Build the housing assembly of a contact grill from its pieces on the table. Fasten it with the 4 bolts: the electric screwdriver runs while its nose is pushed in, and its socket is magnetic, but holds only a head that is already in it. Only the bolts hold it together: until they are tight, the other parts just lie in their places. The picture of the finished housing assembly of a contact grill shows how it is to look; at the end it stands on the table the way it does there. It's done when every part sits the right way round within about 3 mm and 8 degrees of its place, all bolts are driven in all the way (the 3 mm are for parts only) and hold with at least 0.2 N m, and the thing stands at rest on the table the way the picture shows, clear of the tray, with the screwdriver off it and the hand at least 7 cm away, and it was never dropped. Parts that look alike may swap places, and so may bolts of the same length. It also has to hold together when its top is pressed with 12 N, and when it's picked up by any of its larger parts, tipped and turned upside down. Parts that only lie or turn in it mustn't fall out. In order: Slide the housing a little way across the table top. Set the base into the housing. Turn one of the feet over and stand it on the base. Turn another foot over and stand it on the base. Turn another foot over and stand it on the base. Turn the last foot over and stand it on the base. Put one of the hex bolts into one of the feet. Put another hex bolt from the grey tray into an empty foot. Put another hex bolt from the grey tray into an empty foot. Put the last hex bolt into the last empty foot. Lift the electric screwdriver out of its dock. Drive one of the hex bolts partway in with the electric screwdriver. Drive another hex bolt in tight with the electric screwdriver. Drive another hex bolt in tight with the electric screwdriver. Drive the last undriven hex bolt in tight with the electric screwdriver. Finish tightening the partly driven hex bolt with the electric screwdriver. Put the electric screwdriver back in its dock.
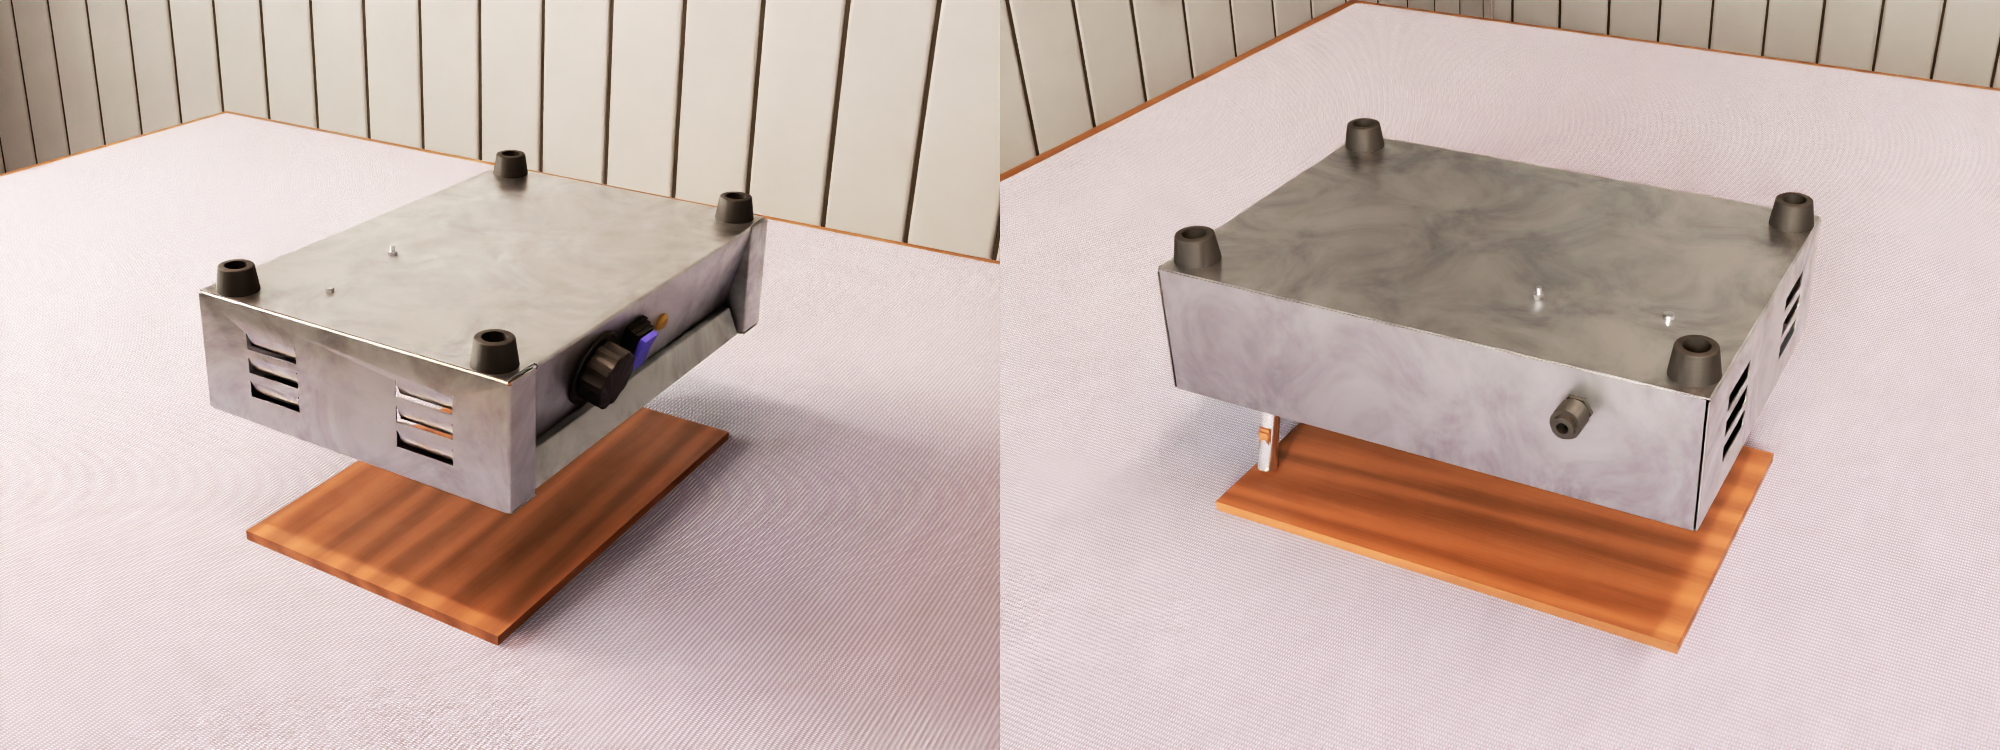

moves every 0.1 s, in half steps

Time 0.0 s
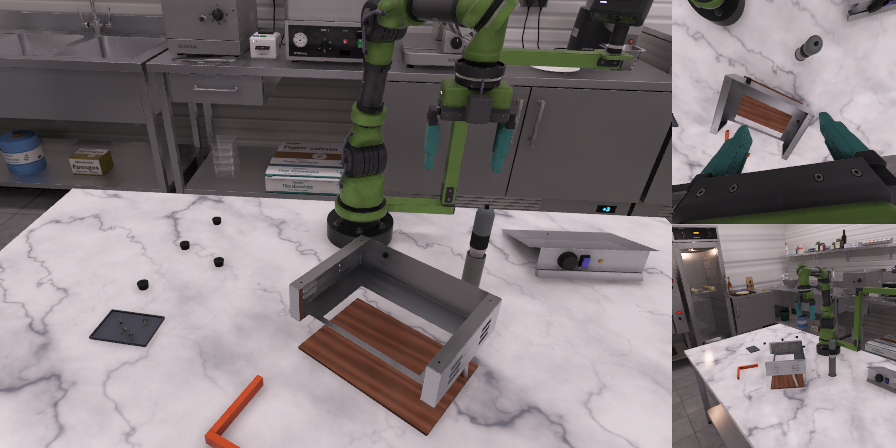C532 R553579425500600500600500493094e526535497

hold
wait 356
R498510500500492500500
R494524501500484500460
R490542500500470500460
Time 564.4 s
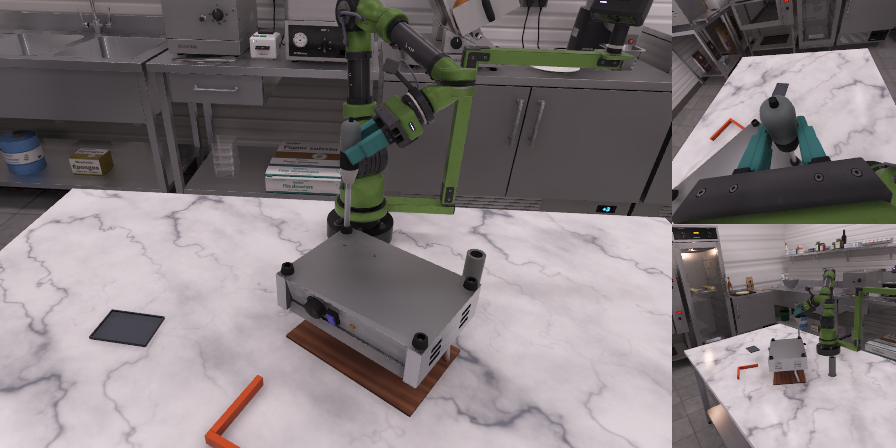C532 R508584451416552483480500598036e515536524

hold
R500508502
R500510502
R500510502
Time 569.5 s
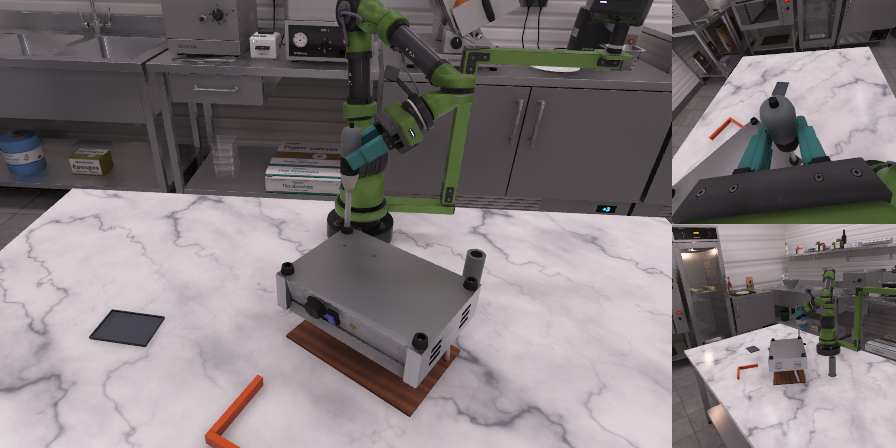C532 R508587451416552483480501598036e515535523

hold
hold
hold
hold
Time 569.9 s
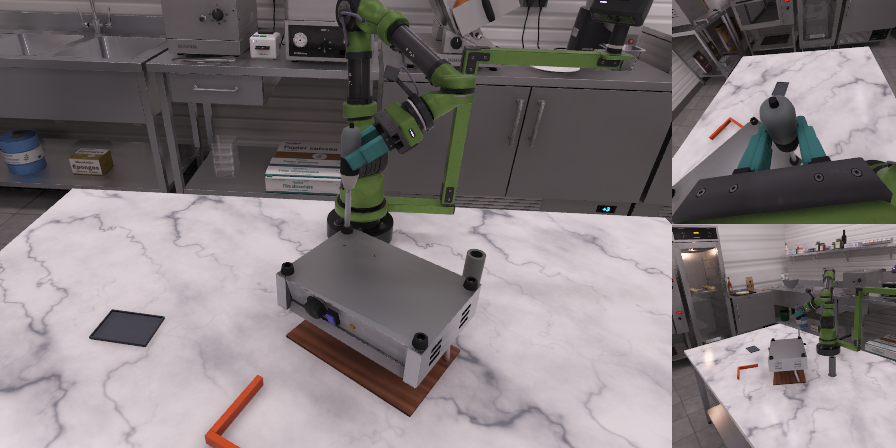C532 R508587451416552483480501598036e515535523

hold
R499508504
hold
hold
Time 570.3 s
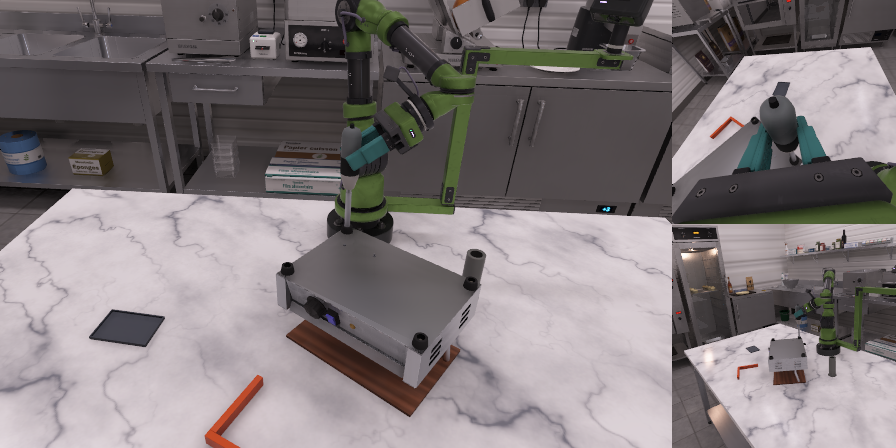C532 R508587451416552481479501598036e514536523

hold
hold
hold
R500508502
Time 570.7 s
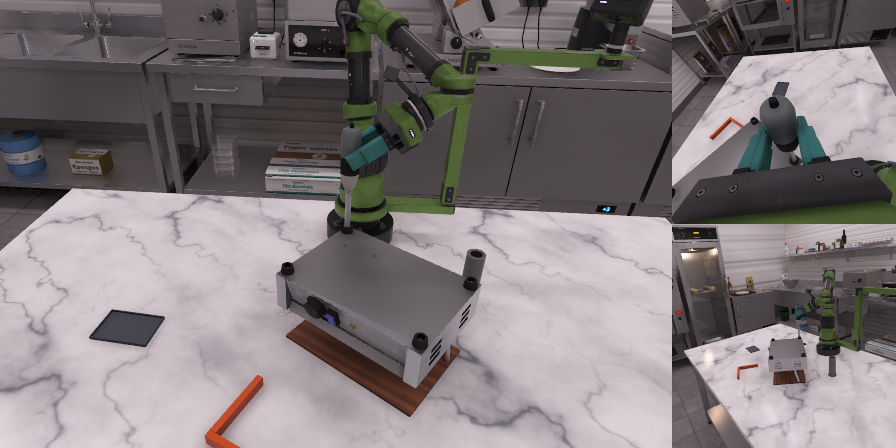C532 R508587451416552482480501598036e515536523

hold
hold
hold
hold
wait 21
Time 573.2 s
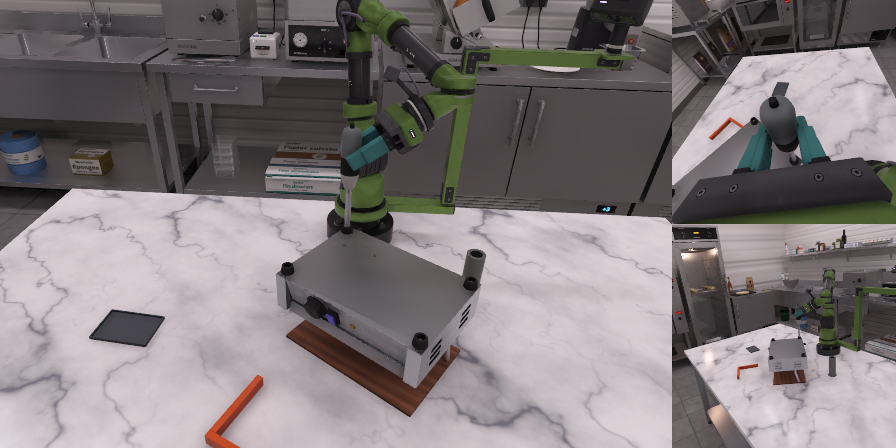C532 R509587451416552483480501598036e515535523

hold
hold
hold
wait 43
R498498501
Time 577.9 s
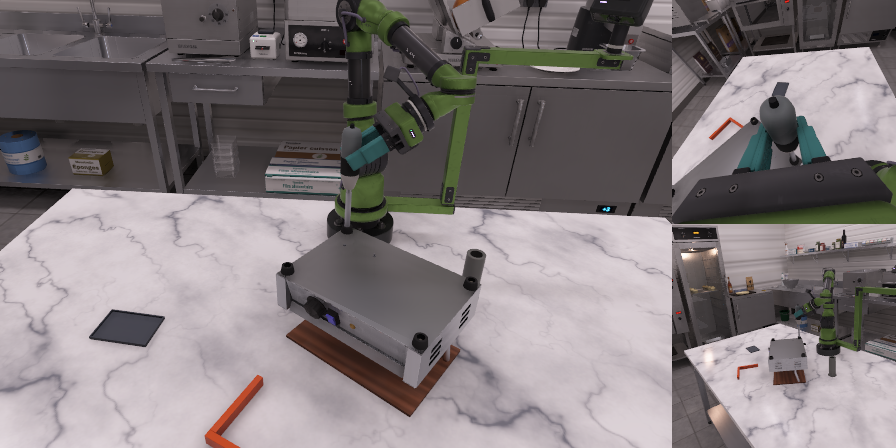C532 R509587451416552483480501598036e515535523

R500478502
R503460495
R515444481500498500500
R530452460500494500500
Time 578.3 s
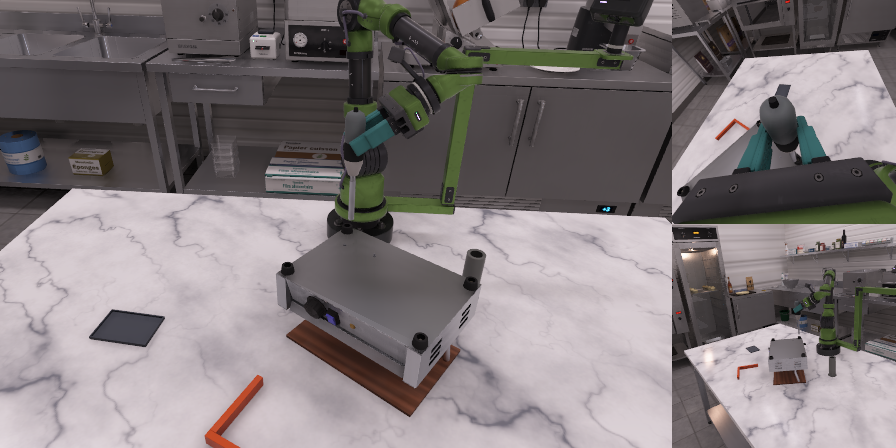C532 R511578448417553482479501598036e515535523

R551476440500492500500
R566494427500492502500
R575502425500490502500
R578504430500488500500
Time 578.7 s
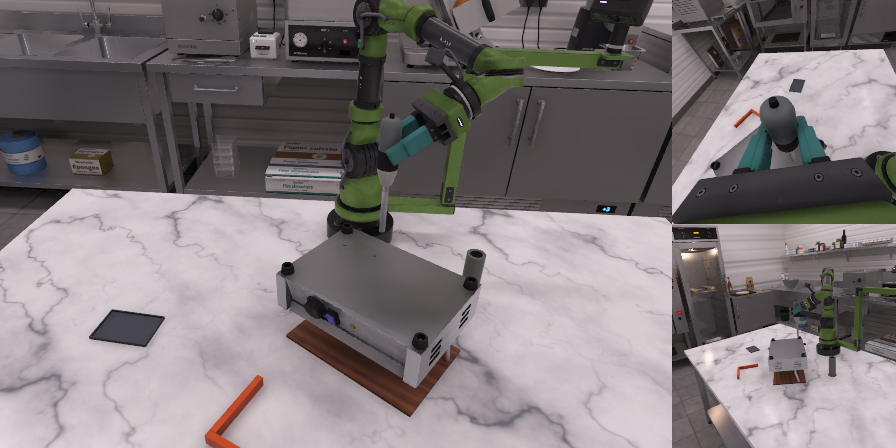C532 R526577433418553477473500596036e523534508

R581502435500488500500
R586502438500488500500
R587504442498486500500
R586506446498486500500
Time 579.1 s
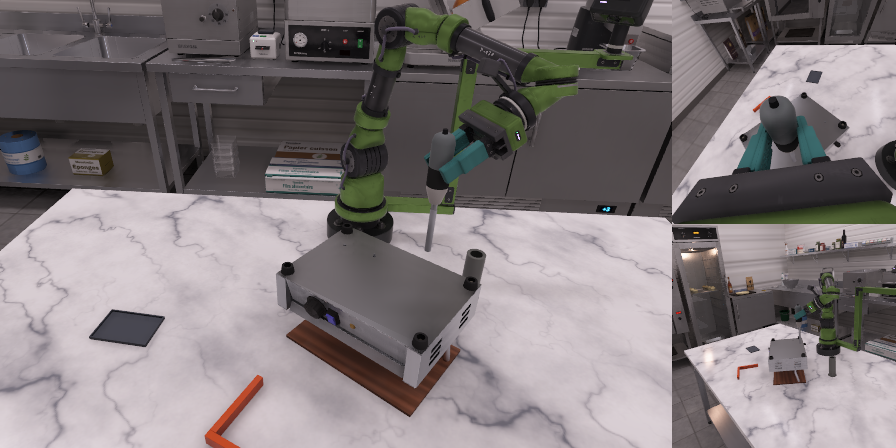C532 R544578419421553470464500593036e533537492

R587506450500484502500
R577510460500486502500
R553516475498490501500
R527516488
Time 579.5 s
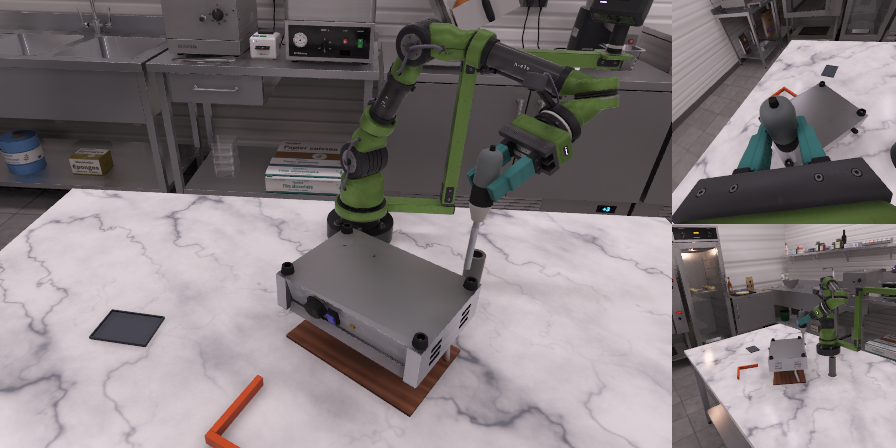C532 R559581412423552463457500590036e543542482

R511508496500498500500
hold
hold
hold
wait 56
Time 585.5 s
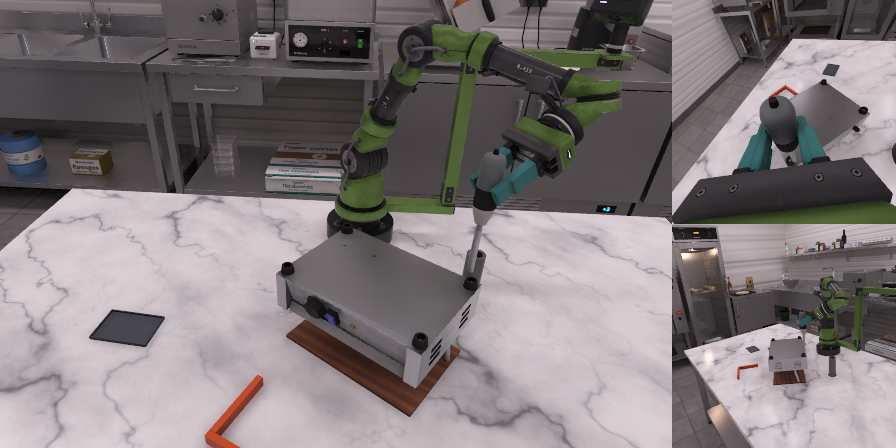C532 R559582412423553463456500590036e543543482

R501500494
R502502490
R501504488
R501502486
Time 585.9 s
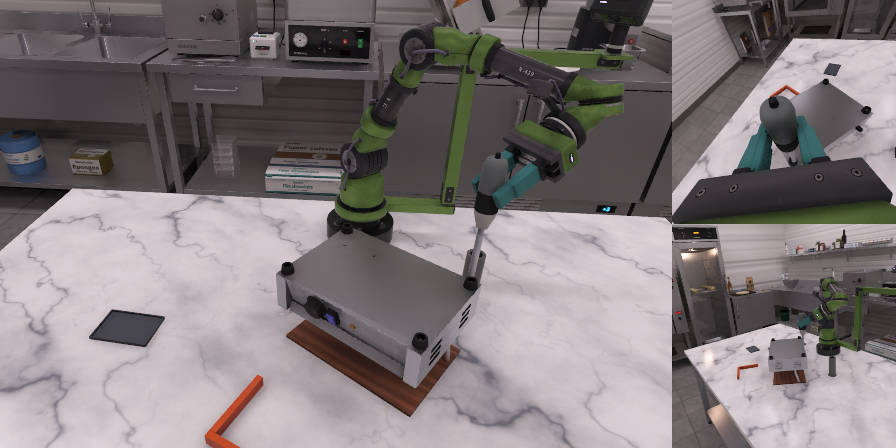C532 R560582410423553463457500590036e544543481

R502504492
R500506498
R500506500
R500504500
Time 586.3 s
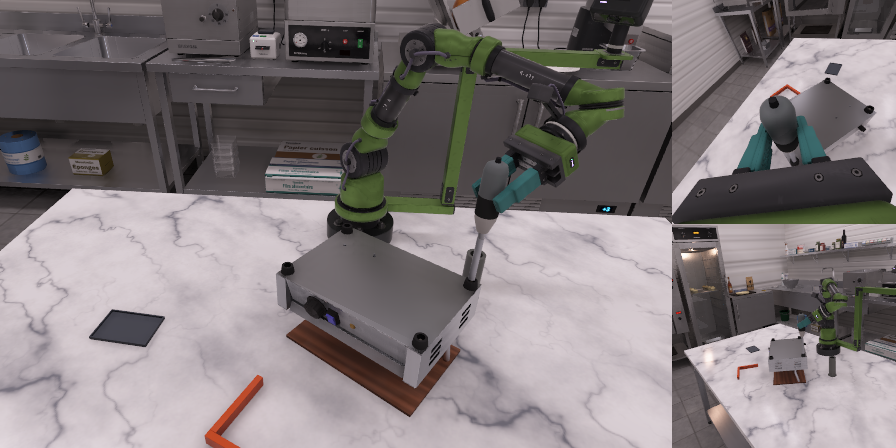C532 R560584409423553463456500590036e544544480

hold
R500502500
R502504500
R502504500
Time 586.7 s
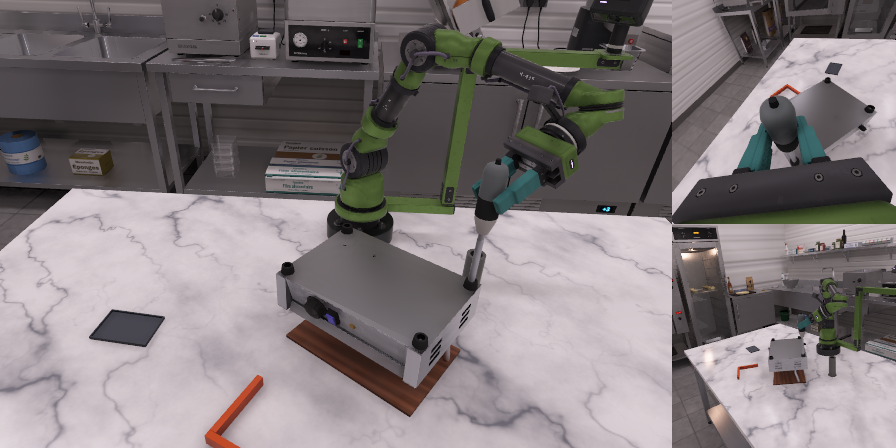C532 R560584409423552463456500590036e544544479

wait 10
R500502500
R498500500
R498498500
R500498500
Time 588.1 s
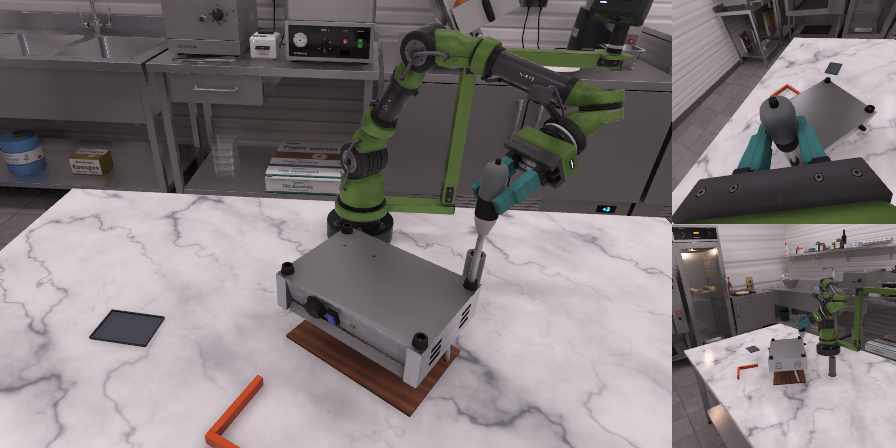C532 R560584409423553463456500590036e544544479

hold
hold
R500502500
hold
R500504502
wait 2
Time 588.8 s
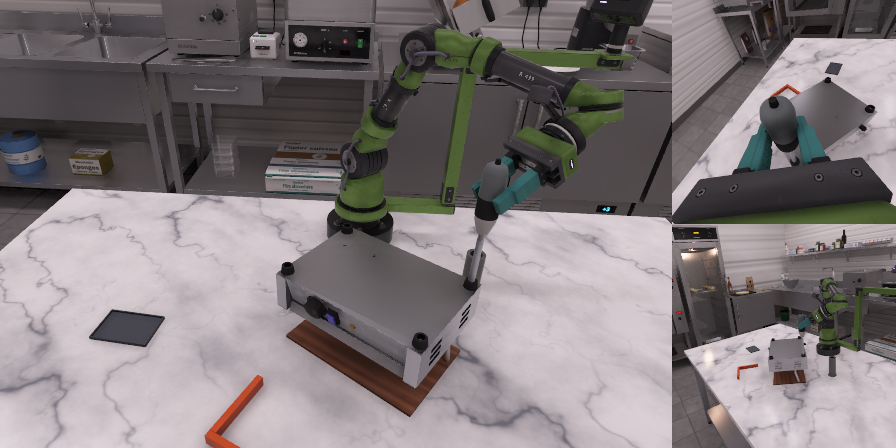C532 R560584409423552463456500590036e544544480

hold
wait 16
R499500498
hold
R500498500
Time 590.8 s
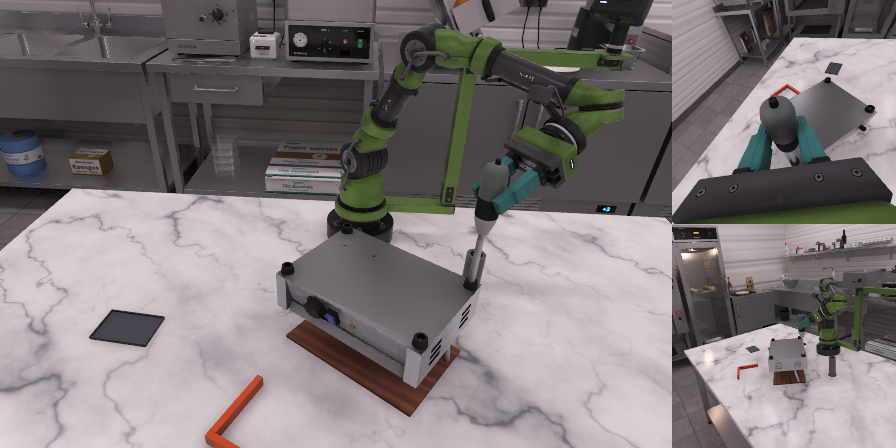C532 R560584409423553463456500590036e544544479

hold
hold
R500500500
R500502500
R500504500
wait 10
R500502500
R498500500
R500498500
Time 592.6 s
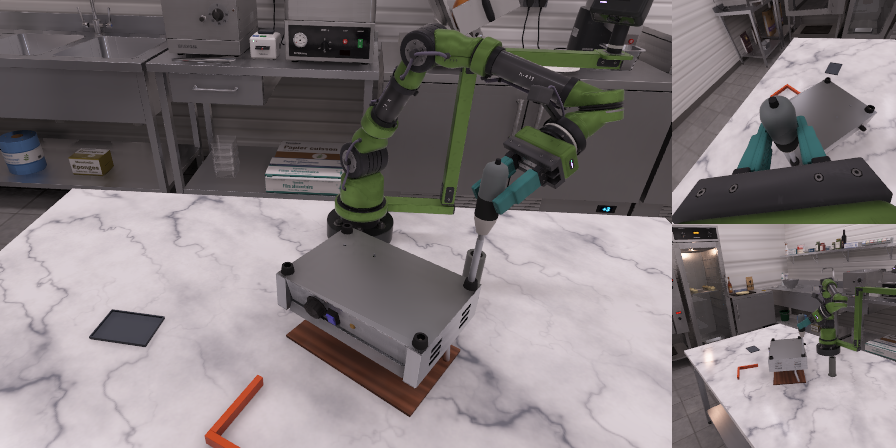C532 R559584409423553463456500590036e544544480

R502498500
hold
R502500500
R500502500
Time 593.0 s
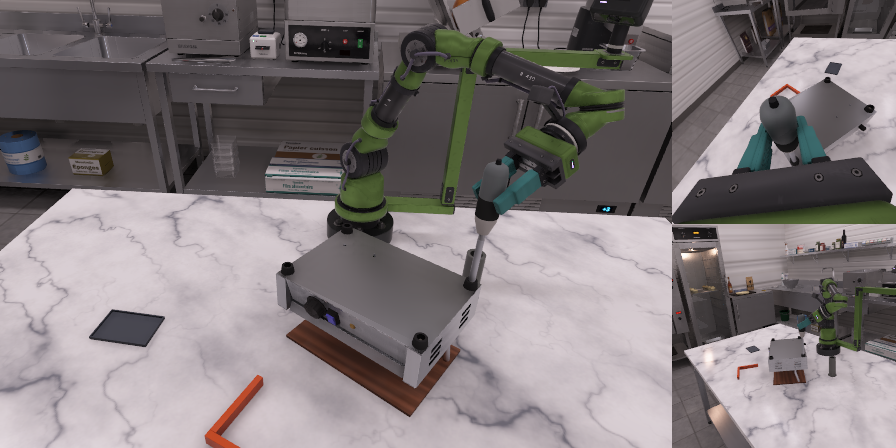C532 R560584409423553463456500590036e545544479

R500502502
hold
R500500500
hold
hold
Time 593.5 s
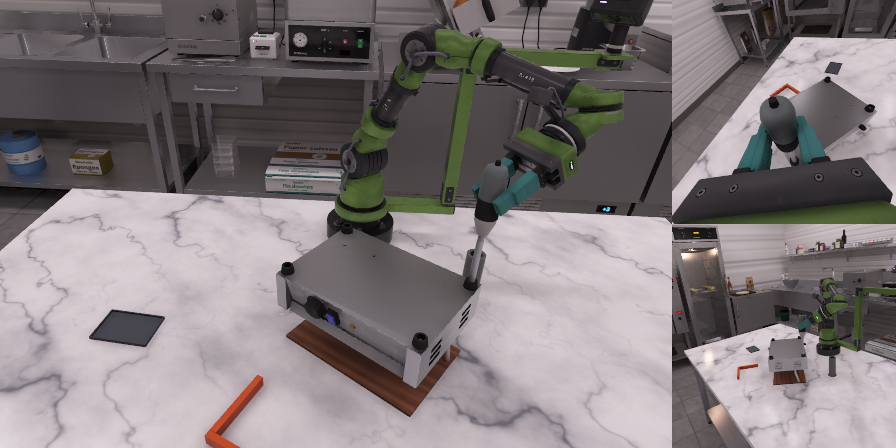C532 R560585409423553463456500590036e544544479

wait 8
R502502500
R501504502
R501506502
R500508502
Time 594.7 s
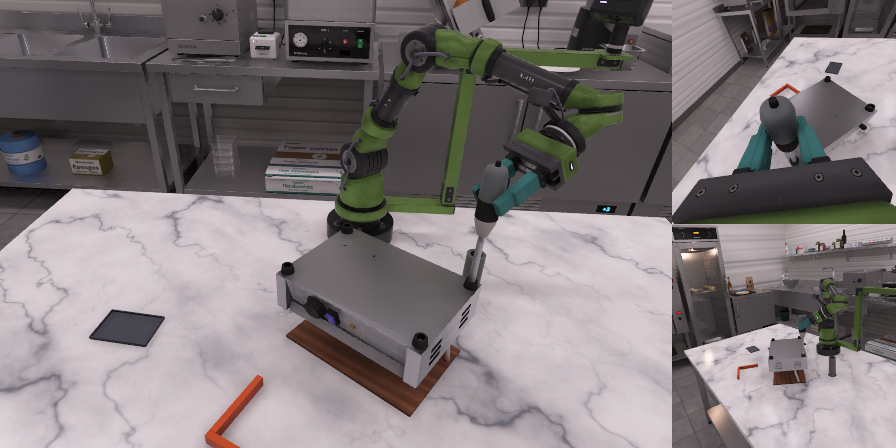C532 R560585409423552463456500590036e545544479

R500510502
R500512502
R500514502
R500512500
